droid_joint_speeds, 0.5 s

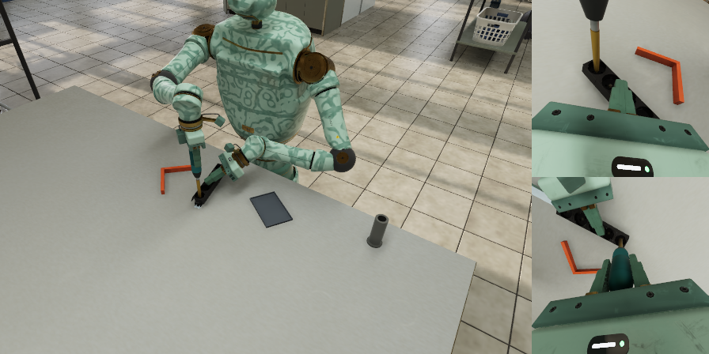R joints 88 -6 -66 66 120 -137 -27, 527 62 186, -1 1 -100, 57 82 0, 32. L joints 38 41 -69 125 11 -57 -112, 464 47 50, 70 -51 -49, -59 -81 0, 0. Torso joints 258. Base. Camera 1184 724 866, -66 -41 -63, -54 84 3

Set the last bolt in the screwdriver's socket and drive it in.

[0.00, 0.01, -0.01, 0.03, 0.01, 0.00, 0.01, 0.80, 0.00, 0.00, 0.00, 0.00, 0.00, 0.00, 0.00, 1.00, 0.000, 0.000, 0.000, 0.000]
